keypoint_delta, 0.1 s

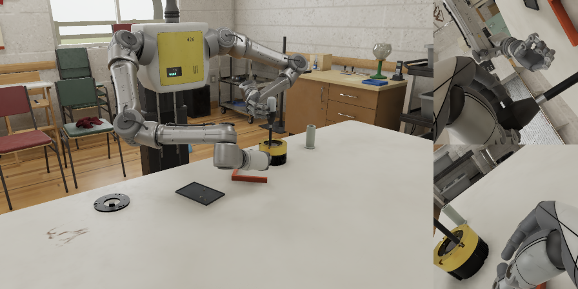R 136 498 1193, 3 43 90, 99 10 -8, 0, tips 18 39 122, 19 62 124, 6 47 80, -11 43 72. L 201 363 1327, 69 12 -71, 72 -5 69, 27, tips 15 -30 134, 25 -73 135, 7 -73 135, -11 -72 131. Base. Camera 583, -1 35 94, 100 2 0

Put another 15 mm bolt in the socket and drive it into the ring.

R500500500t500500500i499500500m500500500r500500500 L500504500489502489510500510t494472490i499516495m500507497r500504499 B500500500
